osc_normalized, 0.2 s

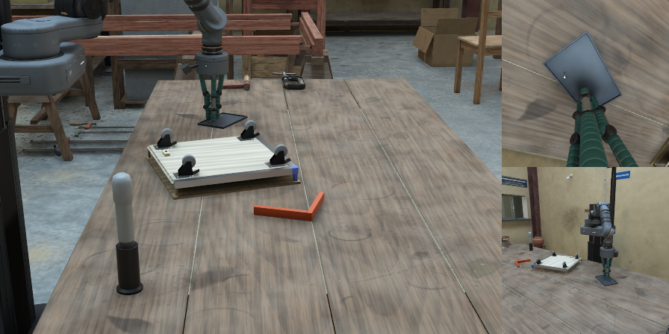R 478 450 24, -1 0 -100, 94 -35 -1, 15. Base. Camera 611 -1843 649, -1 94 -33, 100 0 -1

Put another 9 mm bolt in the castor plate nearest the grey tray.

[0.001, 0.000, -0.016, 0.010, 0.010, 0.018, 0.77, 0.000, 0.000, 0.000]
